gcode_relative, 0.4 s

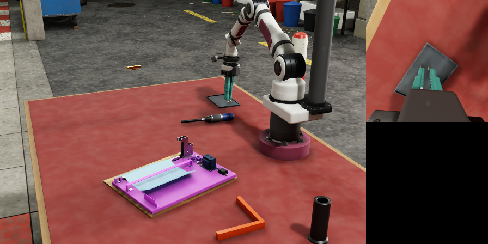R -20 -484 790, 9 5 -100, 87 48 10, 12. Camera 795 1218 1456, -31 -87 -38, -94 34 -2

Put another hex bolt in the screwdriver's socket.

G91 G1 X-0.9 Y2.0 Z2.0 A-0.6 B0.9 C2.4 S11.5
